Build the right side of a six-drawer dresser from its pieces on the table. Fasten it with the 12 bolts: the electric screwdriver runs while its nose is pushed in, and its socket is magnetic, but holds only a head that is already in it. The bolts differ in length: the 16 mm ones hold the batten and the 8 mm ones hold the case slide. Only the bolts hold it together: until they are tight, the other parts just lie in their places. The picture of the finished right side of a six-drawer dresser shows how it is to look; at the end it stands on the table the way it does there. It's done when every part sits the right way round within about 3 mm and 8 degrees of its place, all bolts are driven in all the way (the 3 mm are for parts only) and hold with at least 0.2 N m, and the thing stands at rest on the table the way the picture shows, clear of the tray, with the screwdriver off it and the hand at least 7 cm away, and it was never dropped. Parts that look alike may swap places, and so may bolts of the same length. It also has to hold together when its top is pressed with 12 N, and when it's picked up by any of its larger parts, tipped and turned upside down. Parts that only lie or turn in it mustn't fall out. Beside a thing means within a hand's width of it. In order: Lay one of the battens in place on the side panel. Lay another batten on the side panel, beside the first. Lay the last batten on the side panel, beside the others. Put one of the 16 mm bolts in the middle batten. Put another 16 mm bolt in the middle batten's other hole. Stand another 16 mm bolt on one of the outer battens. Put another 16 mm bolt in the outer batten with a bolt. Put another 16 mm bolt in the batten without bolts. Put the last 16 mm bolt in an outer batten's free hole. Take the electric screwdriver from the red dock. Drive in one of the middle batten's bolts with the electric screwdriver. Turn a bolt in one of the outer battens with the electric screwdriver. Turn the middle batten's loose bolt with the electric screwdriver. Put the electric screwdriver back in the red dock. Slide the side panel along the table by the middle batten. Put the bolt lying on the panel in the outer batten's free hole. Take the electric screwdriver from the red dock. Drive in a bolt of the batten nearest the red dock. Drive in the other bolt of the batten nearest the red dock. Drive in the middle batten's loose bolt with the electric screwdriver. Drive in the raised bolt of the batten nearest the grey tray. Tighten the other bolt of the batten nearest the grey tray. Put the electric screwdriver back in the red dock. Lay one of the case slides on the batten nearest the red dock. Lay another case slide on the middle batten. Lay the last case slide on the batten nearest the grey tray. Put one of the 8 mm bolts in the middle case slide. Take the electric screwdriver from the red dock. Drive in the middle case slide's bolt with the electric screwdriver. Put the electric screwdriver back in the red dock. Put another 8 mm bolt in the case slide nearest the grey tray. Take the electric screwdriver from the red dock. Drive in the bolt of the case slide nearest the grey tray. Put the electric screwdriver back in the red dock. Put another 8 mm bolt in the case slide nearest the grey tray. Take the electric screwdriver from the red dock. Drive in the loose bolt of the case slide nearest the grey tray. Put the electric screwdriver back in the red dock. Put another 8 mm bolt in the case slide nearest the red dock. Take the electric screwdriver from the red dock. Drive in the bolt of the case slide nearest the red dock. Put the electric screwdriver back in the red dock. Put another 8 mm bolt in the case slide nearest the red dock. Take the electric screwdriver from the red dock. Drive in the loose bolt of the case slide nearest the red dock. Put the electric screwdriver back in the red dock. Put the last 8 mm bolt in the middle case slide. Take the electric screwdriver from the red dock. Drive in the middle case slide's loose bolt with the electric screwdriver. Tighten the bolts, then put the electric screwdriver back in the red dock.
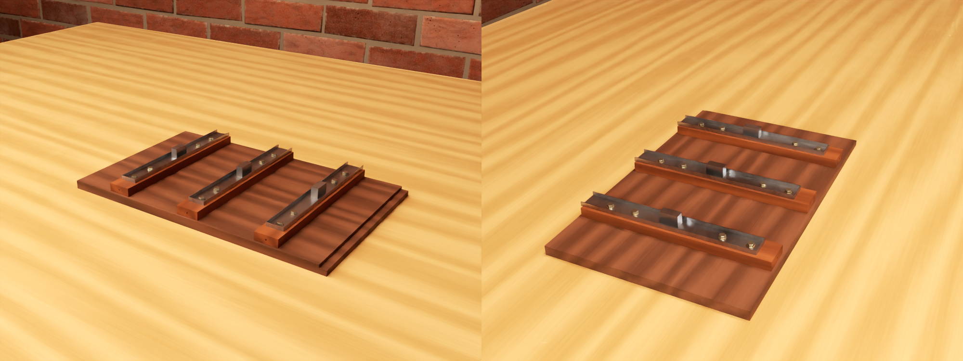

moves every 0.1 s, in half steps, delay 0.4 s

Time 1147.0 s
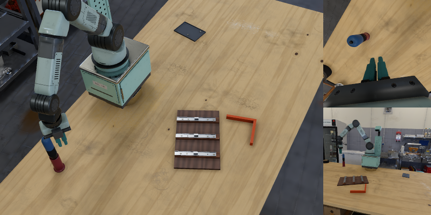C550 R393808468500600501591499542010e408696528

R614516494502466499500
R616516493502466499500
R611516493502468499500
R612516495502468499500
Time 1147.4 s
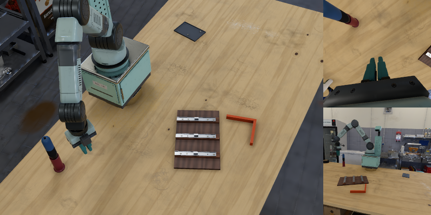C550 R416812464500600502578499562010e416698522

R612516504502468499500
R611516513501466497500
R610516524502466499500
R608516534500468500500
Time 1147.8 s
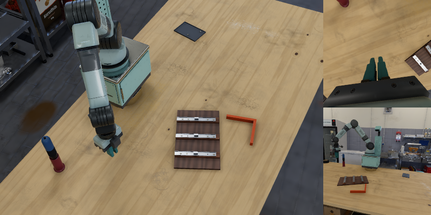C550 R439815462499600504561497579010e425700518

R608518543500468500500
R604518545502468499500
R601518544502468499500
R605518547502468499500
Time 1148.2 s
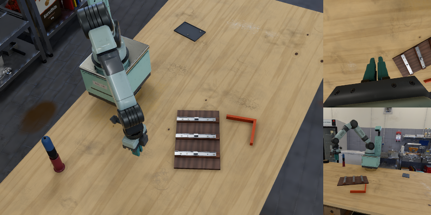C550 R462819465499600505540496591010e435704515

R605516547500468500500
R601516548501468502500
R600516555503468501500
R593516559502470499500e551522505
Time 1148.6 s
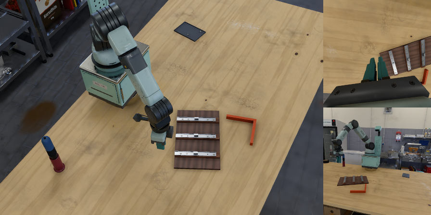C550 R484823474497600505518495598010e447706515

R586516568500470500500
R580516578500468500500
R572516586500468500500
R569516587503468501500
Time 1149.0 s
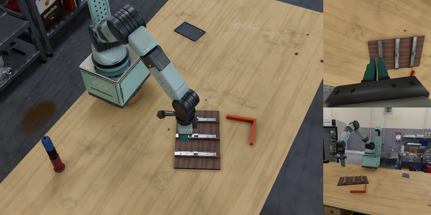C550 R505826485495600506495494600010e459710516

R568514590503470501500
R570514591501470502500
R568512592500470500500
R567514593500468500500
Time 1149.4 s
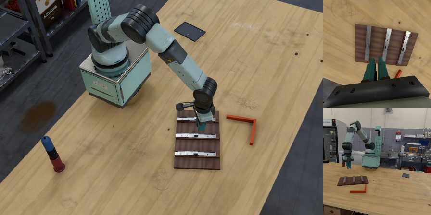C550 R521829501494600505473494596010e470713520

R564514592500468500500
R557514597501470502500
R547516604501470502500
R535514605501470502500
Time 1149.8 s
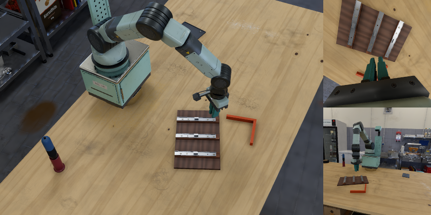C550 R536832520492600504453493588010e481717527

R524514610500468500500
R518512613500468500500e532512545
R517514613503470501500
R514516608501472502500
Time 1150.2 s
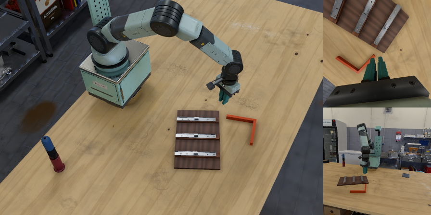C550 R547835540490599502435492576010e492721536

R515516614501470502500
R514514612500470500500
R513514611500470500500
R510516614500470500500
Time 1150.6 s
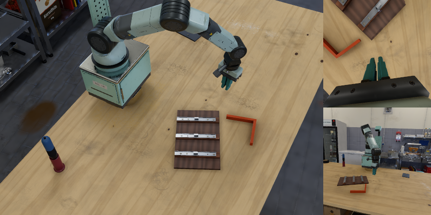C550 R551838563489599501420491559010e499724545

R505518612501470502500
R496518612501470502500
R483518611501470502500
R475514608500472500500
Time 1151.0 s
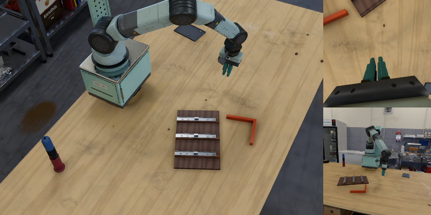C550 R554841586488599498409490541010e505728558

R466514608500470500500
R461512608498470501500
R461514608498470501500
R463514607500472500500
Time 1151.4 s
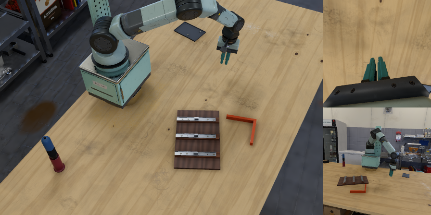C550 R552845609488599496403489521010e510733572

R464514609501472502500
R460514606501472502500
R457516603498472501500
R448516603500470500500
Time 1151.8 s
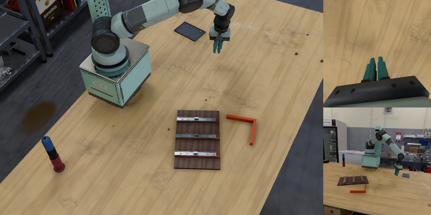C550 R545847631489599492401489500010e511736587

R440516595500470500500
R433514590500470500500
R427514586498472501500e476522564
R428514583498474501500
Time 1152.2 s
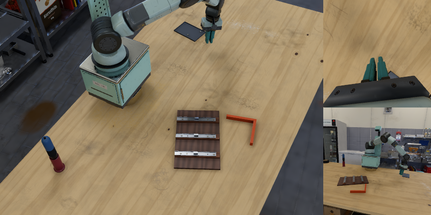C550 R537851653490599489403488480010e510742602

R434514576500476500500
R445512567500478500500
R452512555500482500500
R465514540500486500500
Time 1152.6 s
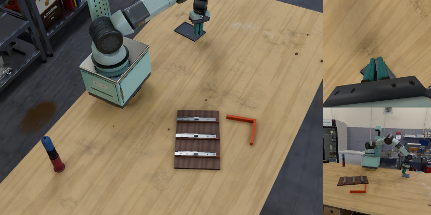C550 R523853672492599487409487460010e506746617

R480518523
R491520509500496500500
hold
hold
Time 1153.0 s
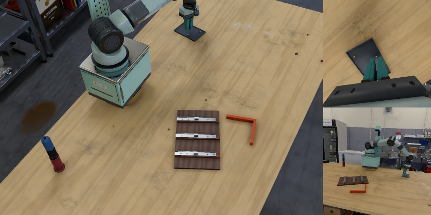C550 R512856685494599485416487448010e500750628

R500500500
hold
hold
hold
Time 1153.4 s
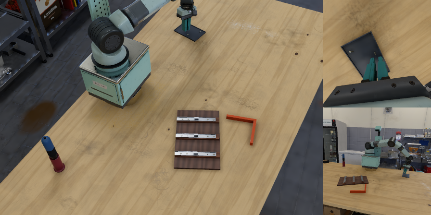C550 R510859687494599485418487445010e499753631

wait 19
R505502491
R515504480501502502500
R522506470
R523508469
R517510475
R512510483500502500500
R507512490
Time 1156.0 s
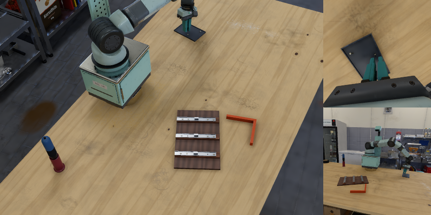C550 R511859685494599485417486445010e500753630

R503514497
R500512500
hold
hold
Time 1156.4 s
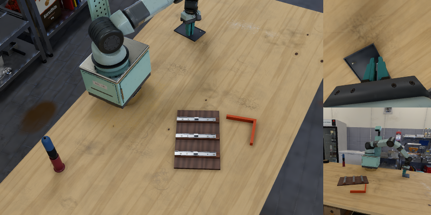C550 R515861680493599486417486446010e502753626

hold
hold
hold
R499502498
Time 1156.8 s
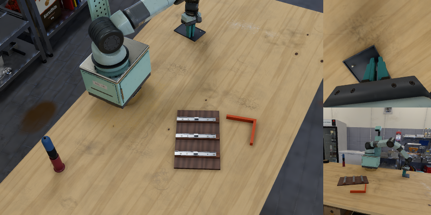C550 R515863679493599486417486447010e502755627

R499504498500498500500
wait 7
R501500502
hold
hold
hold
hold
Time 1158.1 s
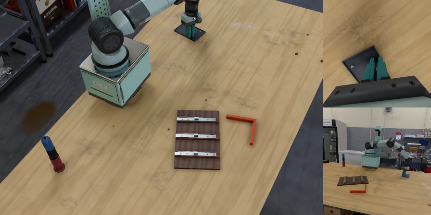C550 R515864679493599486417486446010e502755627

hold
R500500500500500500503
hold
hold
R500500500500500500496
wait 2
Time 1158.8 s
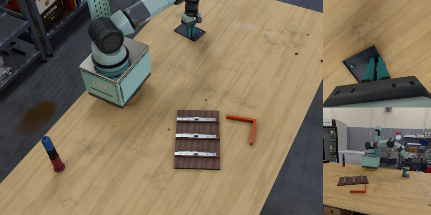C550 R515864679493599486417486446010e502755627

R500500500500500500497
hold
hold
hold
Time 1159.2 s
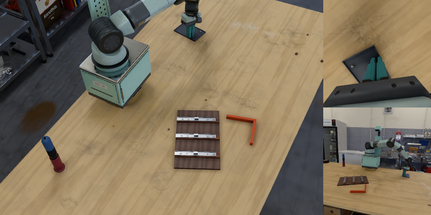C550 R515864679493599486417486446007e502755627

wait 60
R502498499
R501484497499502498500
R502466490497506499500
R509460472494522496500
R517464446490540493500
R525468420486556493500
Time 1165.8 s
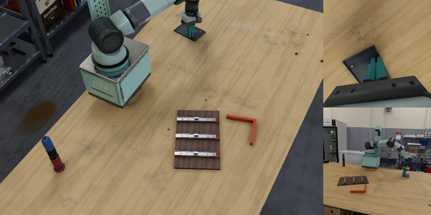C550 R515864679493599486417486446004e502755627

R528470403481568493500
R529474395478574495500e514466454
R527476391477574497500
R525478392478572501500
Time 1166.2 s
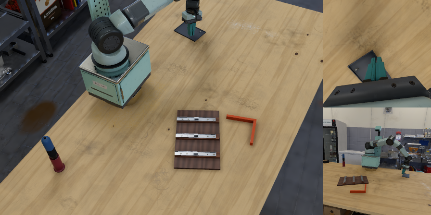C550 R517857674494598483410487459004e502747624

R523478393479572503500
R522482393478572506500
R522484393479570507500
R520486394481570511500
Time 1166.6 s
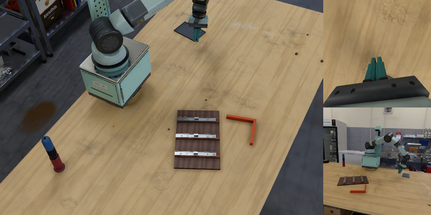C550 R523851653486596474401488510004e504740614

R518488395483568512500
R515490399485566516500
R516488396488566517500
R514488397490566518500
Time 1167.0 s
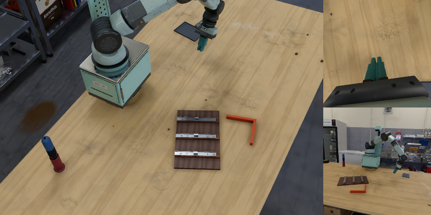C550 R527848631469591472420491559004e508737603

R513490398490568518500
R509492399493566519500
R508494397496564520500
R508494397498564521500
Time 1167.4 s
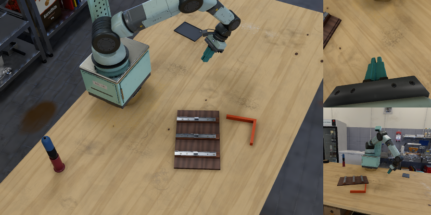C550 R530845609448584483457492590004e512738588

R505496396500564520500
R504496399504564518500
R502498398506564519500
R501498401508564518500
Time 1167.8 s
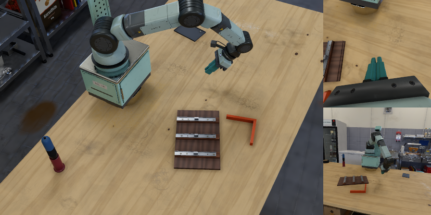C550 R533843588435576507504494600004e513742569

R499500402510564517500
R500500403511564515500
R502502403513564514500
R499502402514564511500
